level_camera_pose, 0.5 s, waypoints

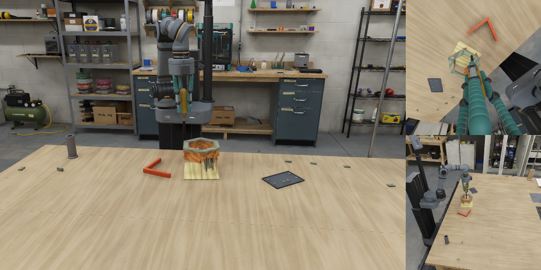R -77 308 1203, 3 100 0, -97 3 24, 30. Base. Camera 595, 0 33 94, 100 0 0
R481577551503600500403503524030 B500500500

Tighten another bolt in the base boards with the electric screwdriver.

R491576535504600500403503524020
